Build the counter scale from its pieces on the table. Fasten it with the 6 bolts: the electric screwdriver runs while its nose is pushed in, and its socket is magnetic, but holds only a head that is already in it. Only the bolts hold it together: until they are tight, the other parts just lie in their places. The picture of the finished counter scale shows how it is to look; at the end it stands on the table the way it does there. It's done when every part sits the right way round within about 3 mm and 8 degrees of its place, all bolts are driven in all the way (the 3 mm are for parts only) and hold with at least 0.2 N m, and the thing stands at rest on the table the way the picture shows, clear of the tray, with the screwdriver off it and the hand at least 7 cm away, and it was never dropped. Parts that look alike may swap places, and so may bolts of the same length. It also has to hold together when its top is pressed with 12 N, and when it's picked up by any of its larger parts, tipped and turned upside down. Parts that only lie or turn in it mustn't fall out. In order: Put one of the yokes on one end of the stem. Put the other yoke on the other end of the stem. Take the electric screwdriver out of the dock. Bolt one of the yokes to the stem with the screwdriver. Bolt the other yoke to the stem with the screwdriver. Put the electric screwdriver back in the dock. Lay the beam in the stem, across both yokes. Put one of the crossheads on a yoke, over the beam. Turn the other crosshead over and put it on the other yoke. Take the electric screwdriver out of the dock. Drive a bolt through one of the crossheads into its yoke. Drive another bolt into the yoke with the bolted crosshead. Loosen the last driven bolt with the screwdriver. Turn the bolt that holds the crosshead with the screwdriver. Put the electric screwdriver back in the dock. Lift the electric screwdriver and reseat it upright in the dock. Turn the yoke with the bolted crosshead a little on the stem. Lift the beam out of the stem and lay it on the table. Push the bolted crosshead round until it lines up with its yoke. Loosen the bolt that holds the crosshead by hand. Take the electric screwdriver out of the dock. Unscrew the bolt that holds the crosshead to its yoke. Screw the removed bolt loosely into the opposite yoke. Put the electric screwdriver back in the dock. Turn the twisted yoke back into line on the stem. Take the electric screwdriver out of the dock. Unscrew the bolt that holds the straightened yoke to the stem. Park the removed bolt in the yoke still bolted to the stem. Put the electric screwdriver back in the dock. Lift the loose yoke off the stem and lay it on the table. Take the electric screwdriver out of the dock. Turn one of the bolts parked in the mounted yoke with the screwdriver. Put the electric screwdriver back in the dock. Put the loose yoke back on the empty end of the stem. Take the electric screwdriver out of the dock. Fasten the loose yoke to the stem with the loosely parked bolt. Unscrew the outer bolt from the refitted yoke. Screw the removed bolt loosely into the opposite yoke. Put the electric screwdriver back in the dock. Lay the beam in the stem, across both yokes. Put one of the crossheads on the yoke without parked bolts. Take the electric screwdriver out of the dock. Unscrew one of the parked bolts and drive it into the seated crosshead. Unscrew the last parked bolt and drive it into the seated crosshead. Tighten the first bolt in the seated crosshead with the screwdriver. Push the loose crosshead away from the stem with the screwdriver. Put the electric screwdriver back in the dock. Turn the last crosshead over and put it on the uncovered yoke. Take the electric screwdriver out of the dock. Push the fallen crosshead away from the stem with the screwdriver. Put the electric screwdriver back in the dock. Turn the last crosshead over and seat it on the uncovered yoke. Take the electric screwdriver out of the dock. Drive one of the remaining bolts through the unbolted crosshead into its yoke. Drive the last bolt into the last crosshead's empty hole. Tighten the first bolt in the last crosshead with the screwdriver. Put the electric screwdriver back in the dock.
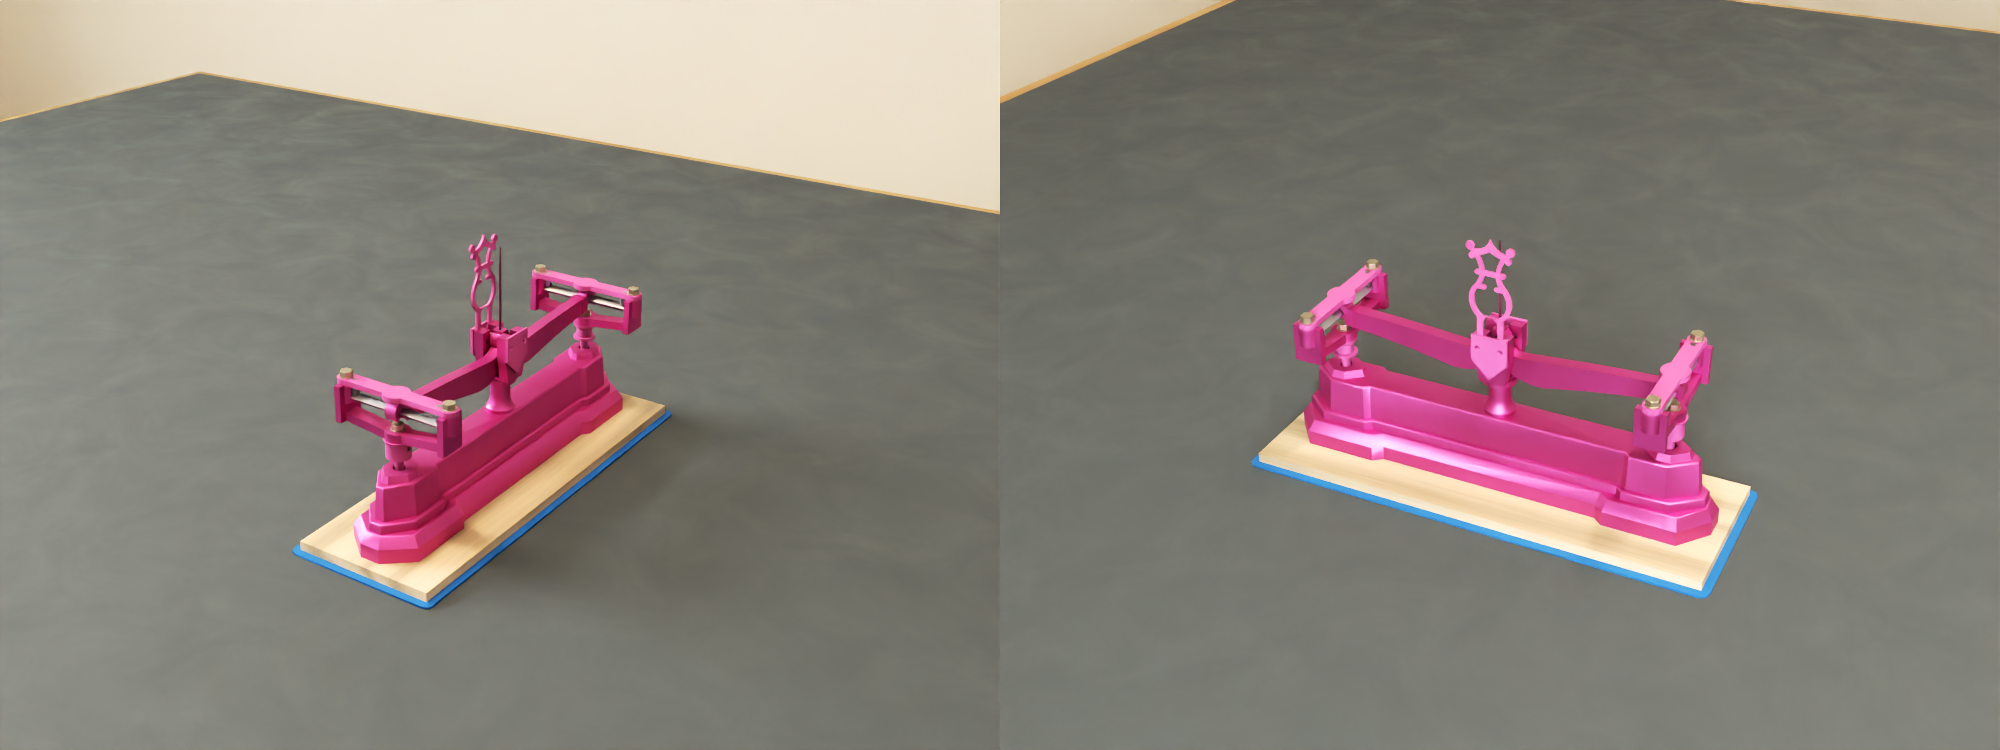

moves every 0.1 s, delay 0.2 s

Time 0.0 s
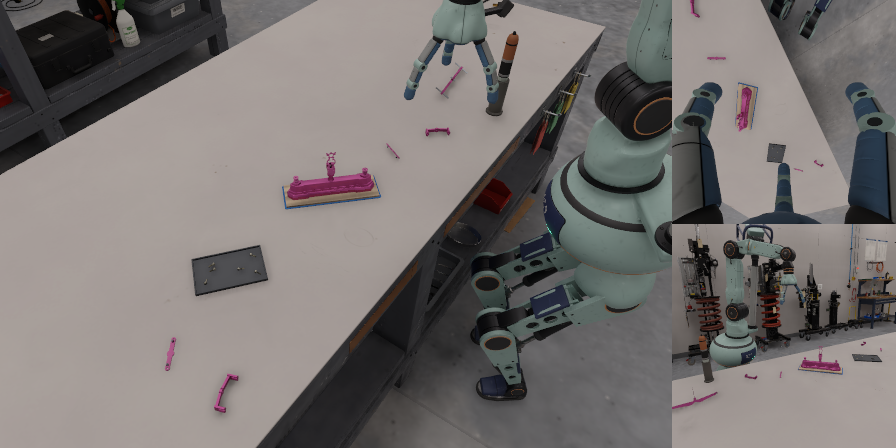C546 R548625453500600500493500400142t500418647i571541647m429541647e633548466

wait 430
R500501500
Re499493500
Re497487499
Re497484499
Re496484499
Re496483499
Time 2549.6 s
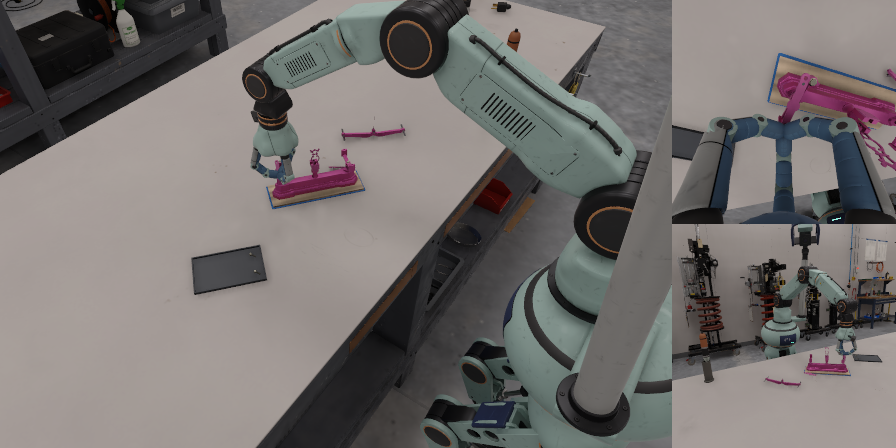C546 R465693465500600500600500505000t500492630i506503630m493504630e530589424

R500502500500474500500
R500502500500462500500
R501502500500455500500
R501502500500453500500
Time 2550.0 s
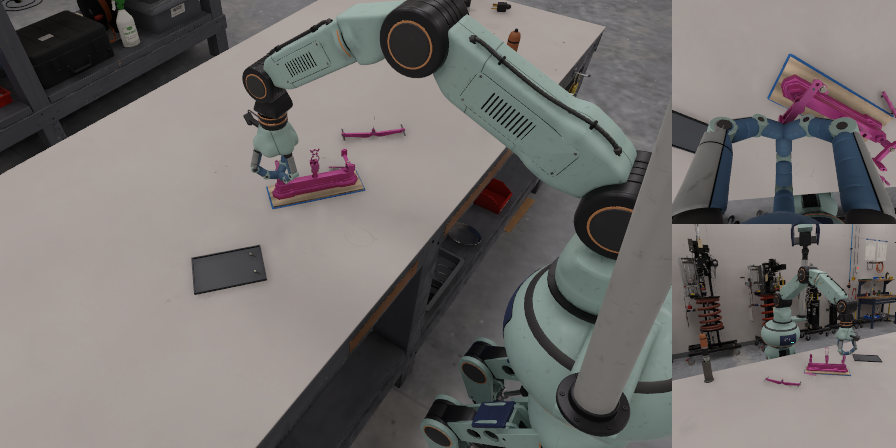C546 R465693465500600500591500541000t500492630i506504630m493504630e530589424

R501502499500452500500
R500502499500452500500
R500502500501452500500
R500502500501452500500
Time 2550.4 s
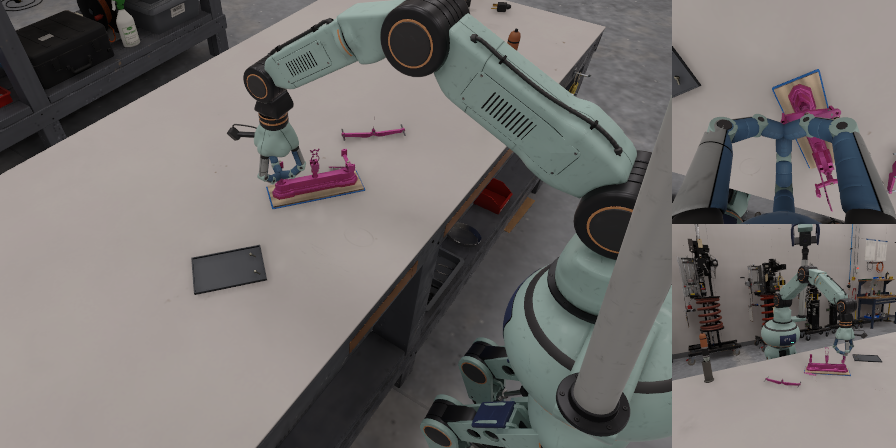C546 R466693464500600500550500587000t500492630i506504630m493504630e530588424

R500502500500452499500
R499502500500453499500
R500502500500452500500
R500502500500452500500
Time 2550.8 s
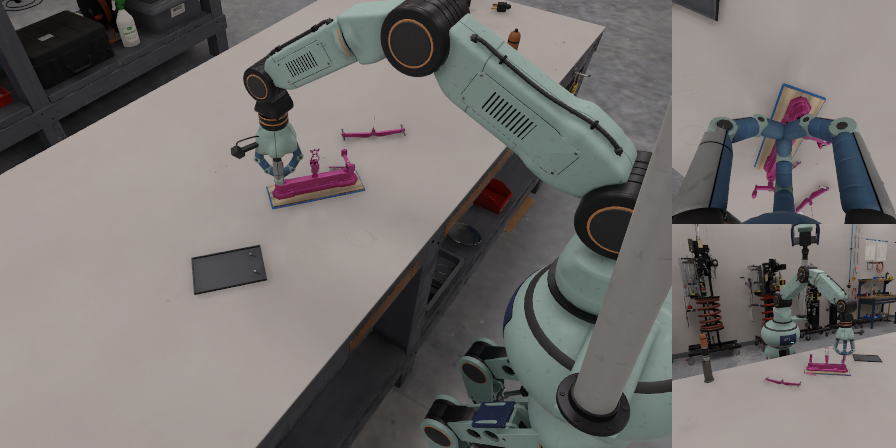C546 R465693465500600500472500596000t500492630i506504630m493504630e530588424

R500502500500452500500m505497497
R500502500500452499500
R500502500500452499500
R500502500500452500500
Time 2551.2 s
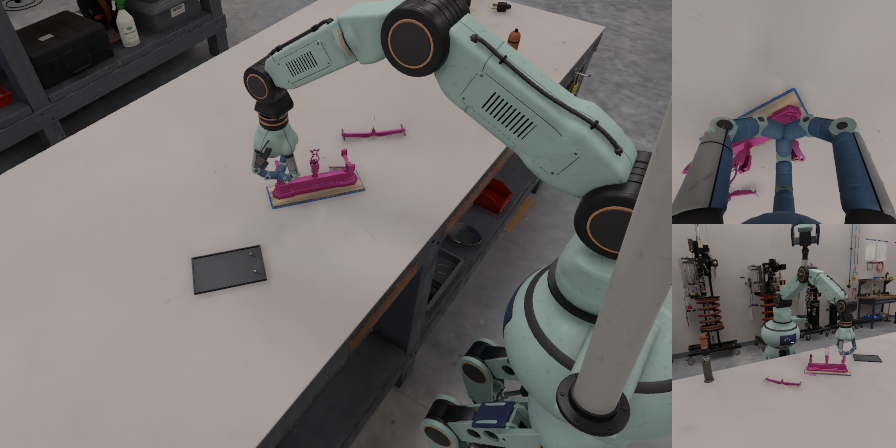C546 R465693465500600500415500553000t500492630i506504630m493504630e530588424

R500502500500452500500
R500502500500452500500
R500502500500453500500
R500502500500453500500
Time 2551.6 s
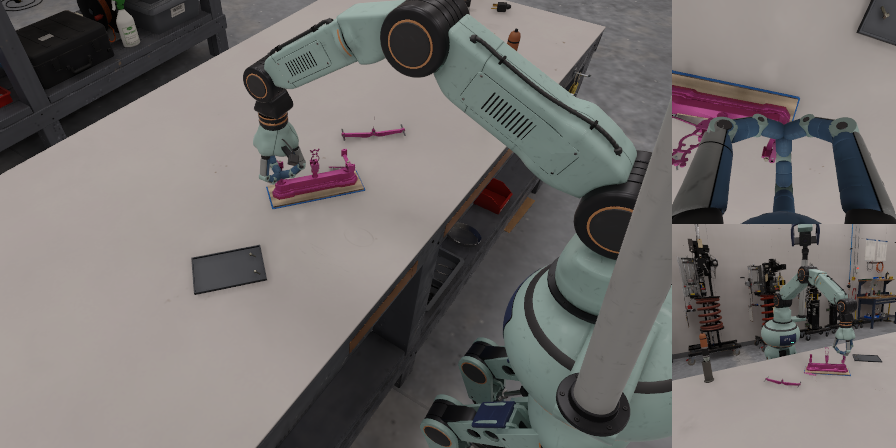C546 R465693464500600499401499483000t500492631i506504630m493504630e530589424

R500502500500452500500
R500502500501452500500
R500502500501453500500
R500502500500453500500
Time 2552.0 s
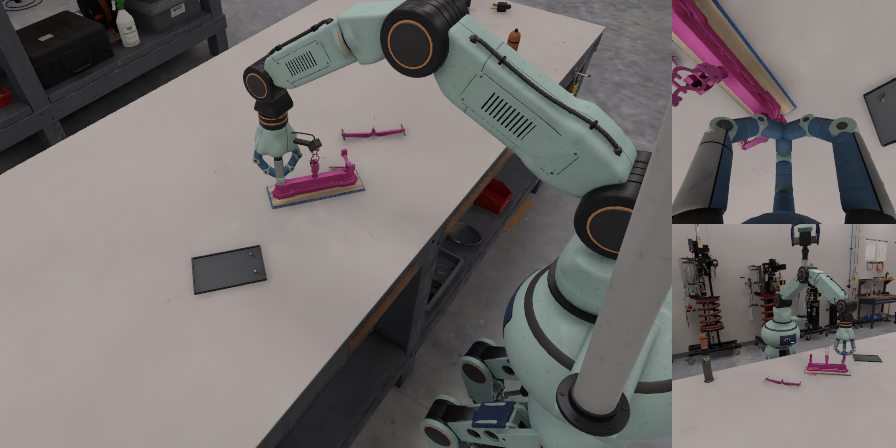C546 R465693465500600499430499428000t500492630i506504630m493504630e530589424

R501502500500452500500
R501502500500451500500
R500502500500457499500
R499502500500467500500
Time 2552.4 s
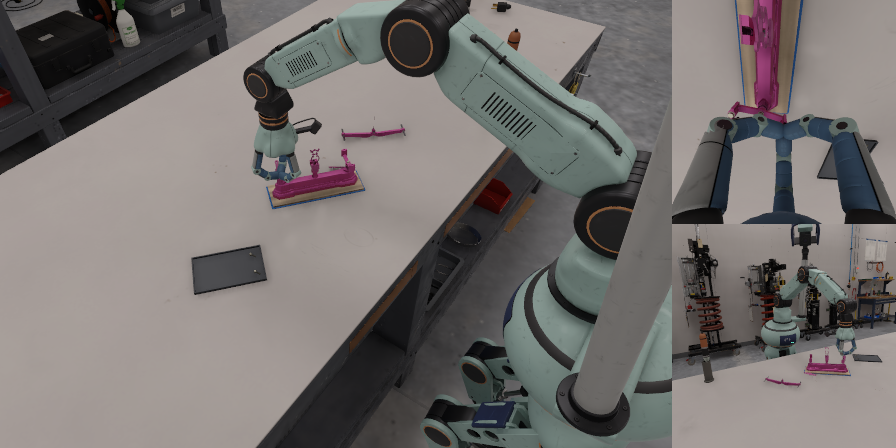C546 R466693465500600499505499400000t500492631i506504630m493503630e530588424

R499502500500478500500
R500502500500490500500
hold
R500502500500499500500
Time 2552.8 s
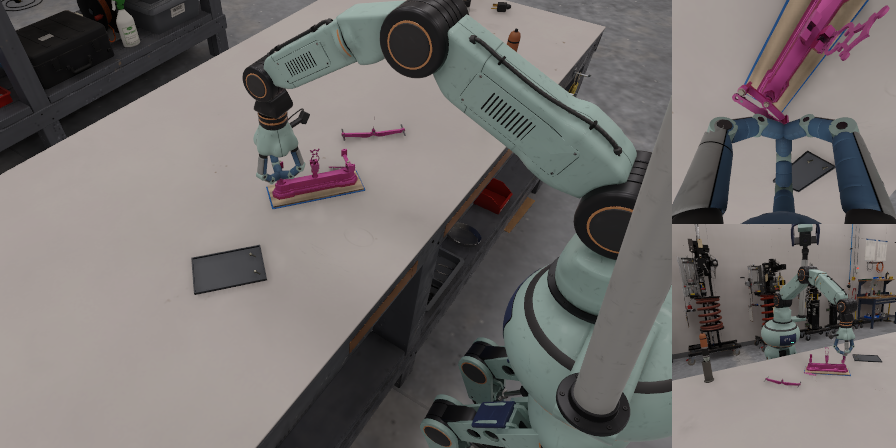C546 R465693465500600499538499408000t500492631i506504630m493503630e530589424

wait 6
Rt500502499i497498498m504498498
R500501500t500498500i501500500m499501500
Rt500494502i506503502m495503502
Rt500493502i507504502m494504502
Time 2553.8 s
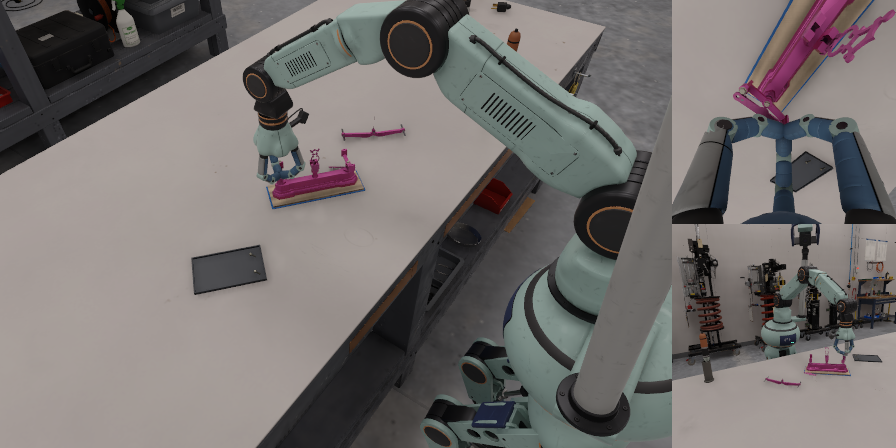C546 R465693465500600500539500408000t500492630i506504630m494503630e530589424

Rm494504502
Ri503502501m497502501
hold
R500499500
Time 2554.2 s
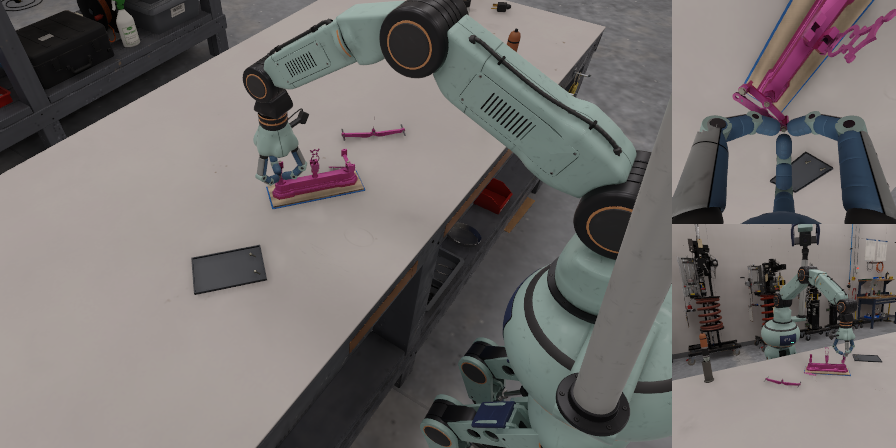C546 R465693465500600499539499408013t500486632i512507632m488507632e530589424

R500498500
R500498500
R500498500
R500497500
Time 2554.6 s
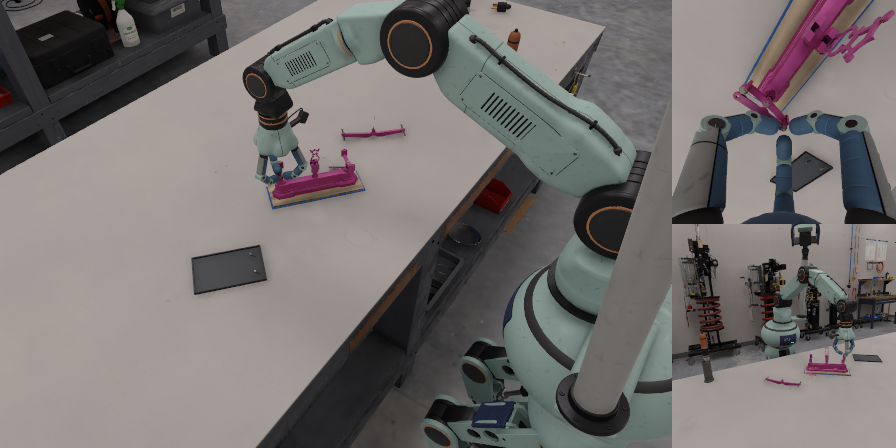C546 R465693465500600499539499408014t500485633i513508632m487508632e530589424

hold
hold
hold
hold
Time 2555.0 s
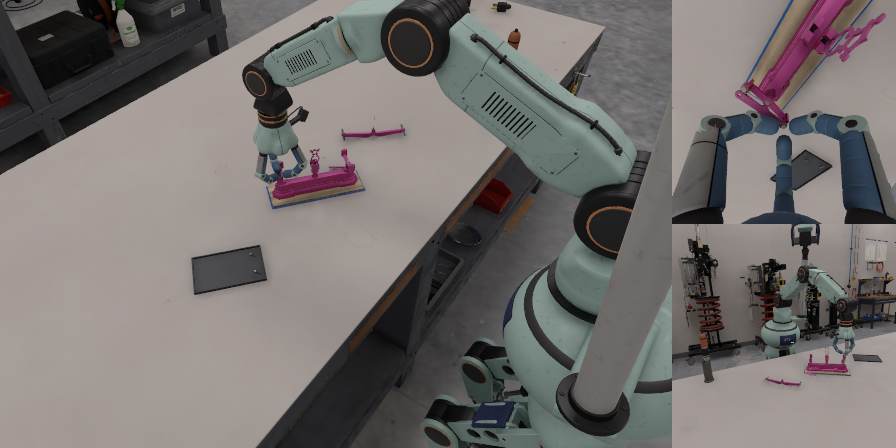C546 R465692465500600499539499408014t500485633i513508632m487508632e530588424

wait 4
R500500500500505500500
R500500500500514500500
R500500500500525500500
R500499500500537500500
R500499500500545500500
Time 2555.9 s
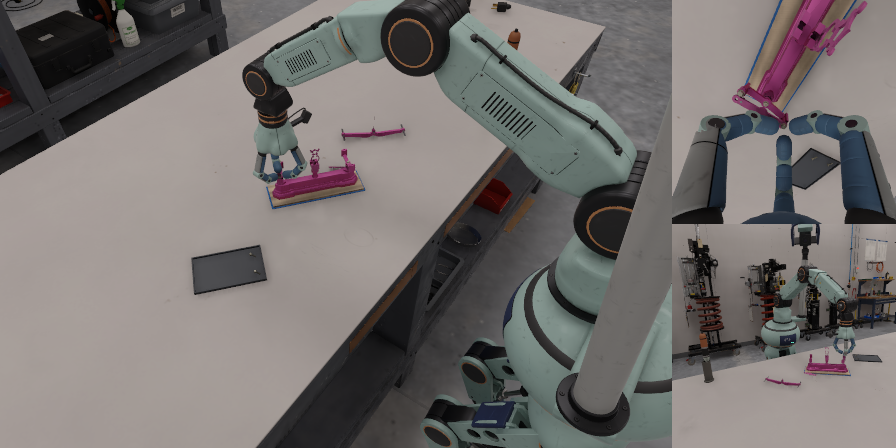C546 R465692465500600499519500402014t500485633i513508632m487508632e530588424

R500500500500547500500
R500500500499547500500
R500500500499547500500
R500500500500548500500
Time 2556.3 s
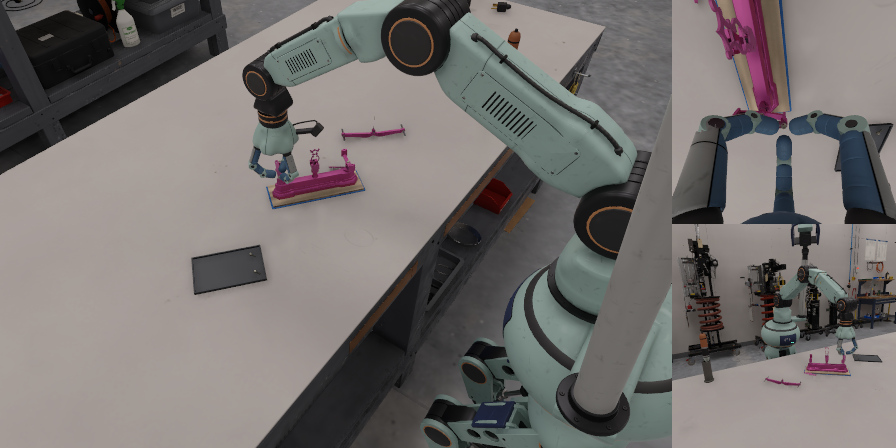C546 R465692465500600499451499413014t500485633i513508632m487508632e530588424

R500500500500547500500
R500500500500547500500
R500500500500548500500
R500500500500547500500
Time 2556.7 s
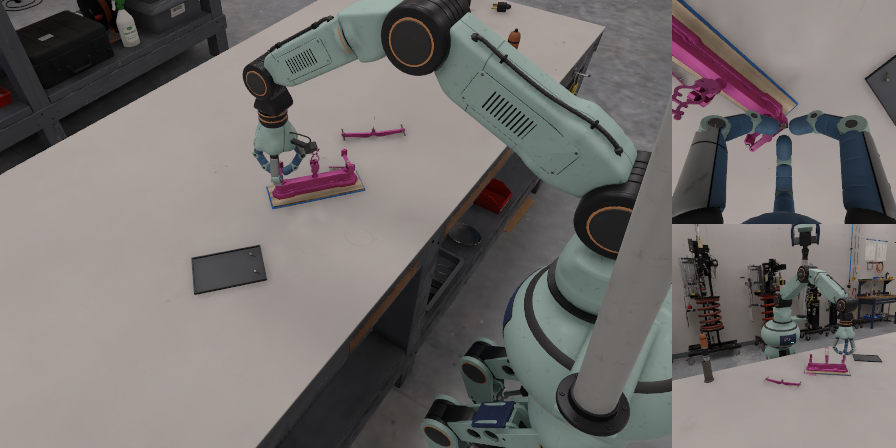C546 R465692465500600500405500467014t500485633i513508632m487508632e531588424

R500501500500547500500
R500501500499547500500
R500500500499547501500
R500500500500547500500
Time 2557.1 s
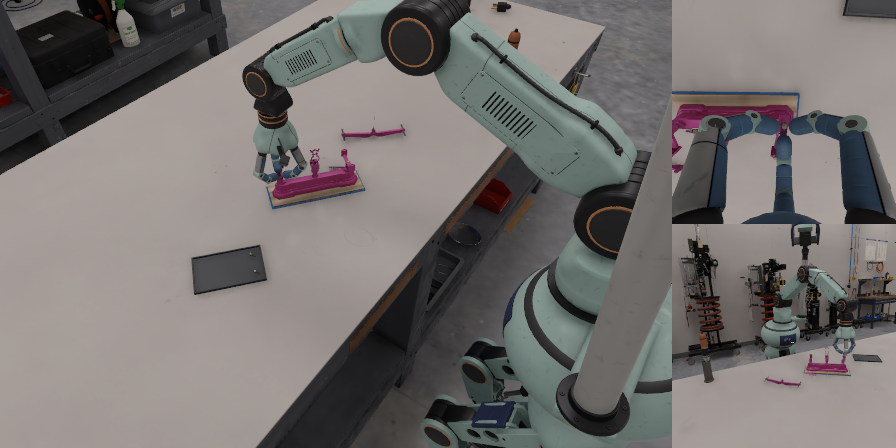C546 R465692464500600500405500530014t500485633i513508632m487508632e530588424

R500499500500547500500
R500500500500547500500
R500500500500547500500
R500500500500547500500
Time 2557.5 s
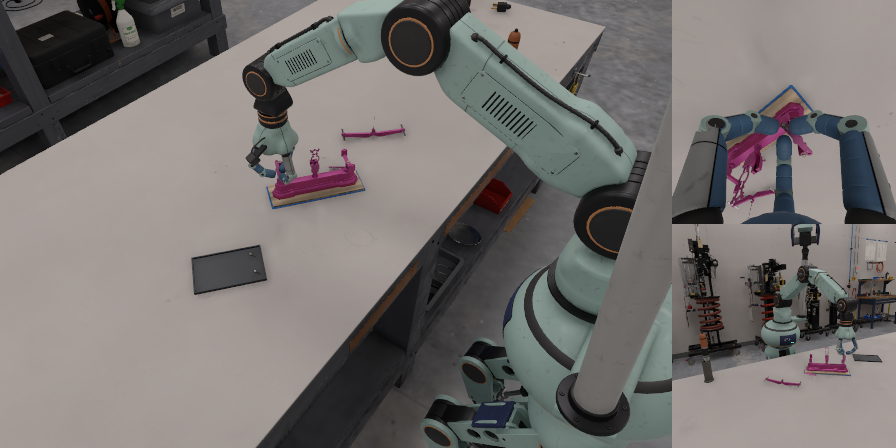C546 R465692465500600500456500590014t500485633i513508632m487508632e530588424

R500500500500547500500
R500500500500547500500
R500499500500547500500
R500499500500548500500
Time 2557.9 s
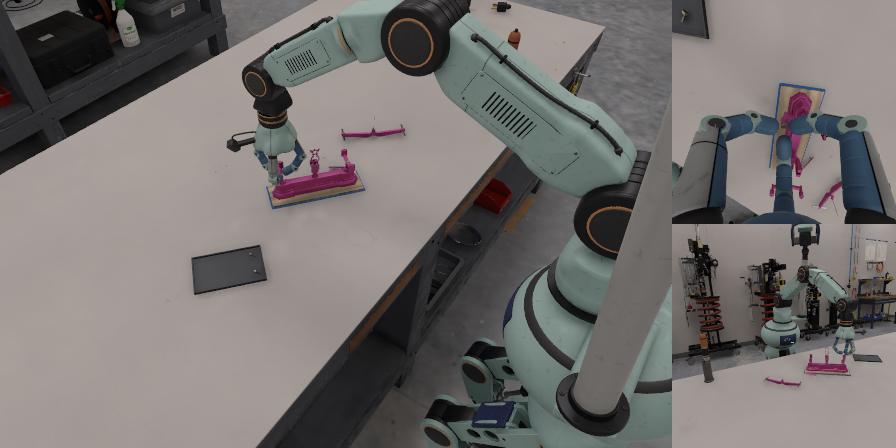C546 R465692465500600500526500597014t500485633i513508632m487508632e530588424

R500500500500547500500
R500501500500547500500
R500500500500547501500
R500500500500543501500
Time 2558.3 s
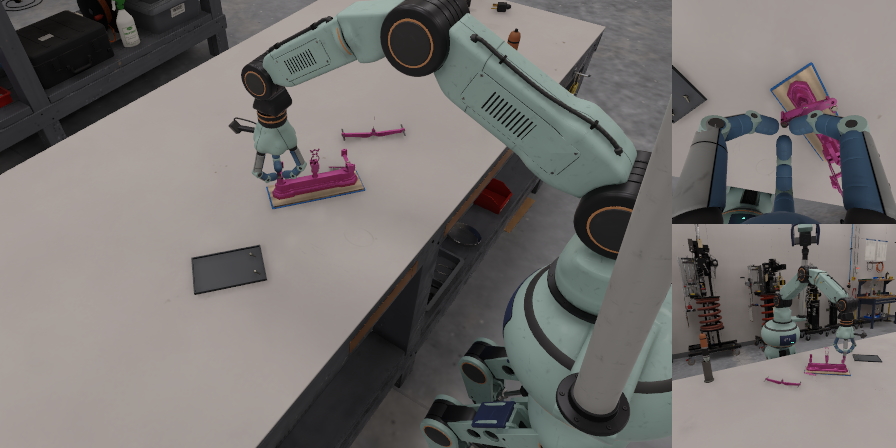C546 R465692465501600500584499555014t500485633i513508632m487508632e530588424

R500500500500534500500
R500501500500522500500
R500500500500510500500
hold
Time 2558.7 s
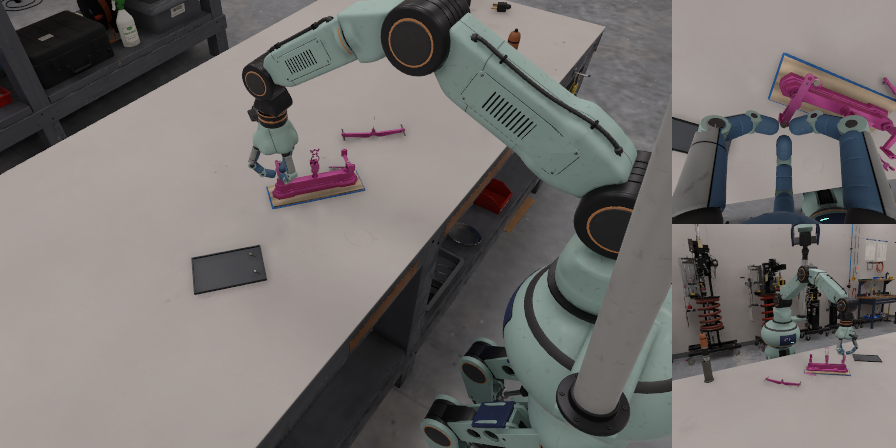C546 R465692465500600500600500506014t500485633i513508632m487508632e530588424

hold
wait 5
R500501500
R500502500
R500502500
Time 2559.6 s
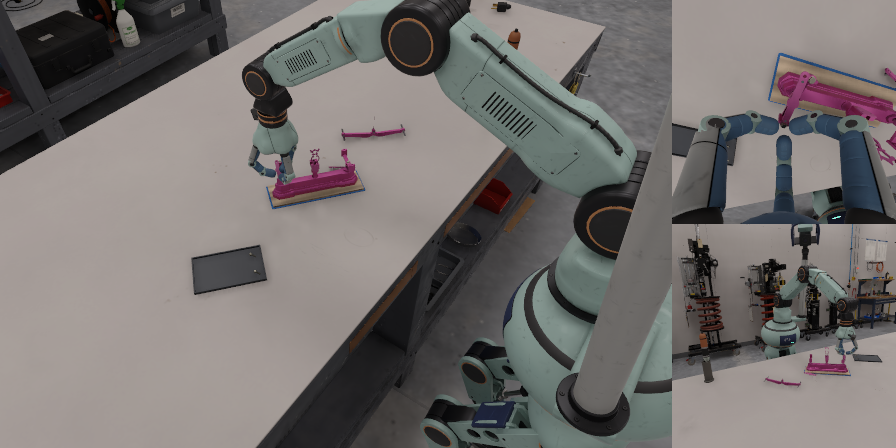C546 R465692465500600500600500504014t500485633i513508632m487508632e530588424

R500502500
R501502500
hold
R500500500
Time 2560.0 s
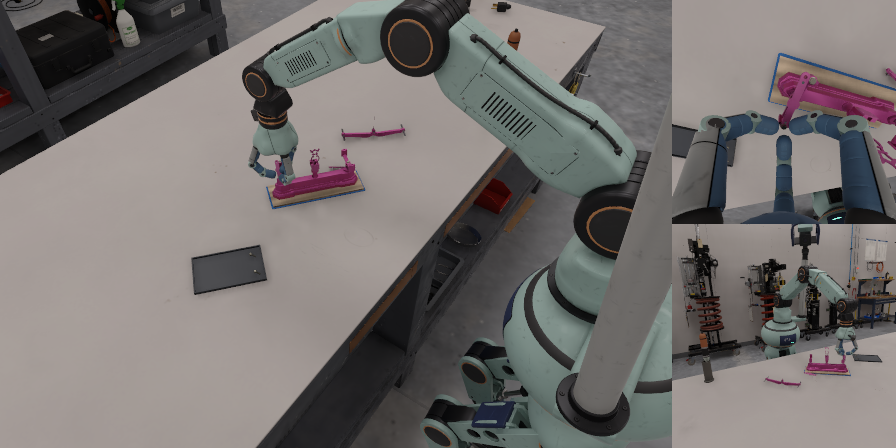C546 R465693465500600500600500504014t500485633i513508632m487508632e530588424

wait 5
Rt500503500i498499500m502499500
Rt500502499i498499499m503498499
Rt500504498i495497497m505497497
Rt500505497i493496496m507496496
Rt500503499i496498498m504498498
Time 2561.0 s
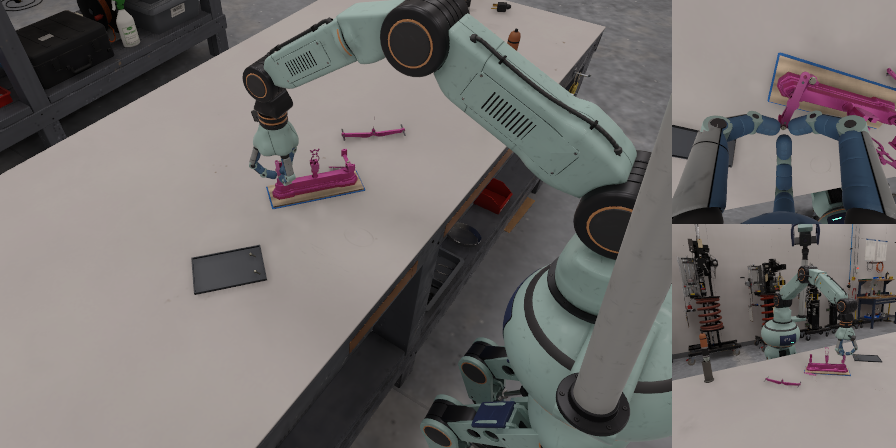C546 R465693465500600500600500504011t500487632i512507632m489507632e530588424

Rt500503499i497498498m503498498
Ri498499500m502499500
Rt500503499i497498498m503498498
R500501500i496498498m504498498
Rt500503499i495498498
Rt500503499m505498498
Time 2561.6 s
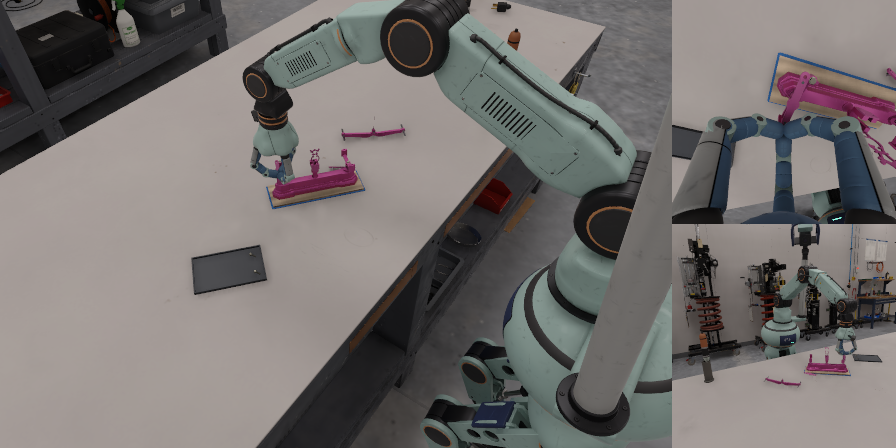C546 R465693465500600500600500504000t500492630i507504630m493503630e530588424

hold
Rt500503498i495497497
Rt500504498
Rm506498497
hold
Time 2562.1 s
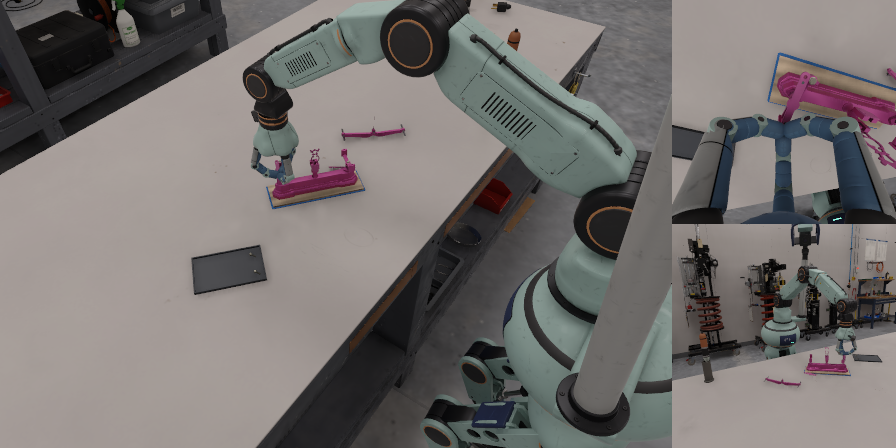C546 R465693465500600500600500504000t500492631i507504631m493503631e530588424

R500501500i494497497
R500502500
Rt500504498i494497496
R500503500m506497496
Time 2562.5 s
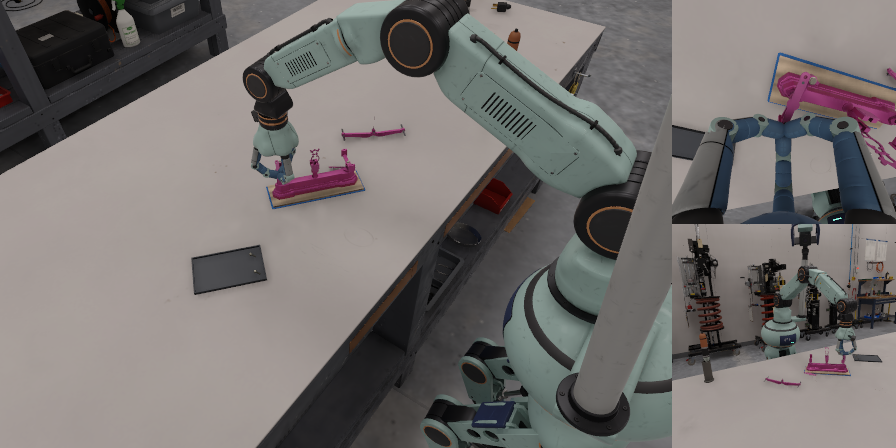C546 R465693465500600500600500504000t500493631i507504631m493503631e530588424

hold
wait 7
R500503500500499499500
R500503500500492499500
R500503500500482500500
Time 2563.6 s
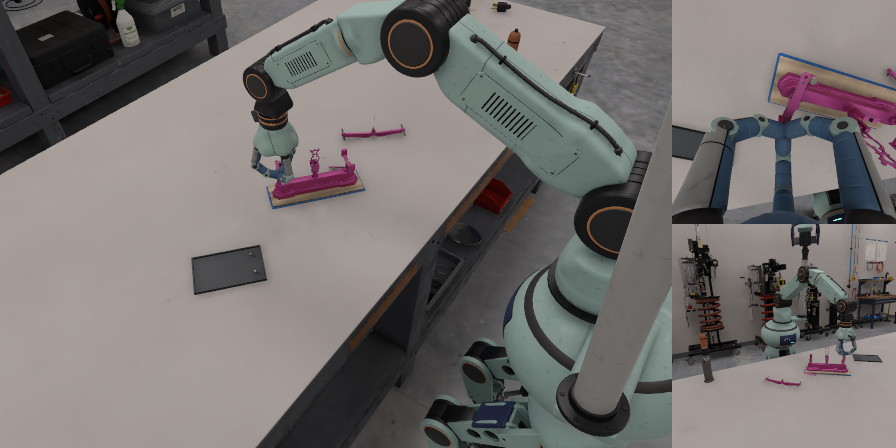C546 R465693465500600500600500505000t500493631i507504631m493503631e530589424

R501503500500469500500
R501503500500458500500
R500503500500453500500
R500503500500452499500
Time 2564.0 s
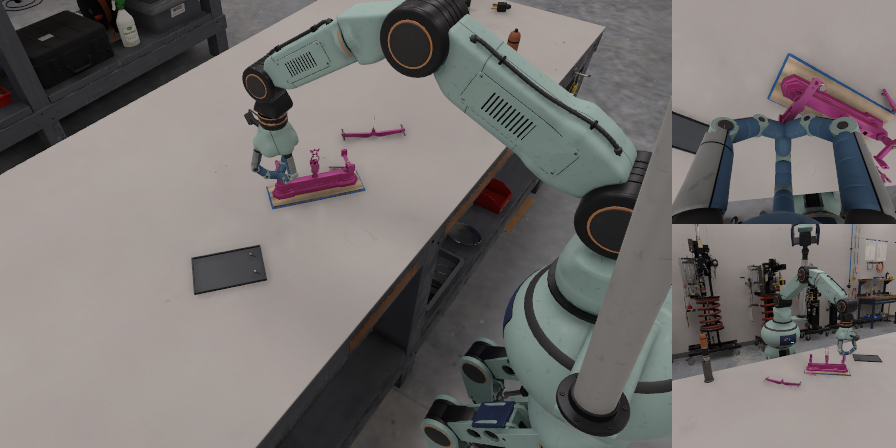C546 R466693465500600500592500539000t500493631i507504631m493503631e530588424

R500502500500452499500
R500502499500453500500
R500502499500453500500
R500502500500452500500
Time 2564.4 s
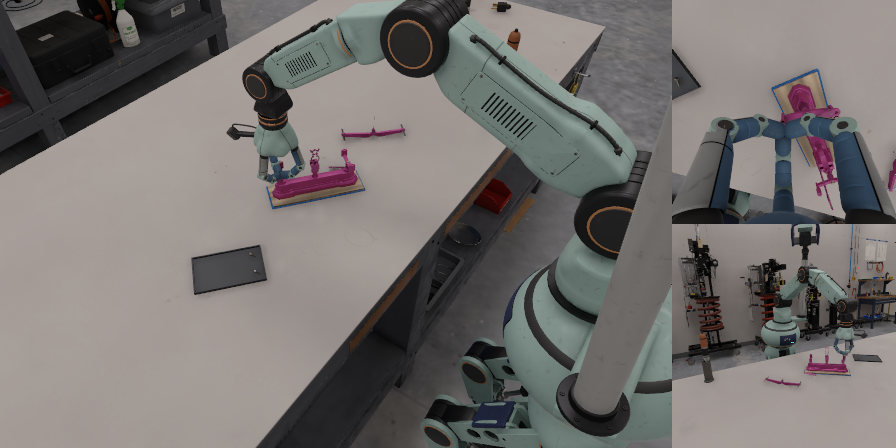C546 R465693465500600500544500590000t500493631i507504631m493503631e530588424

R500502500500452500500
R500502500500452500500
R500502500500452499500
R500502500500452499500
